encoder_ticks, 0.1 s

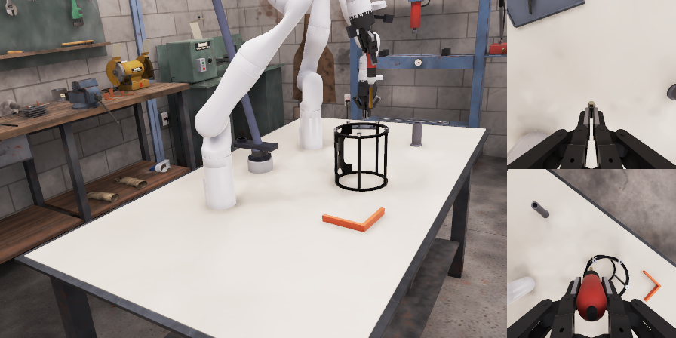R joints 22 39 -77 57 50 97 138, 409 102 416, 21 15 -97, 60 -80 0, 31. L joints -49 14 1 133 -5 36 -34, 243 516 124, 1 -7 -100, 100 -4 1, 4. Camera 917 -1345 588, -54 77 -34, 83 55 -8
2303,2492,1177,2698,2622,3148,3617,31,1495,2207,2059,3558,1988,2459,1661,4

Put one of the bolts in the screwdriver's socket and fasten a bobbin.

2303,2491,1177,2696,2622,3149,3618,1,1387,2212,1914,3536,1969,2525,1806,0
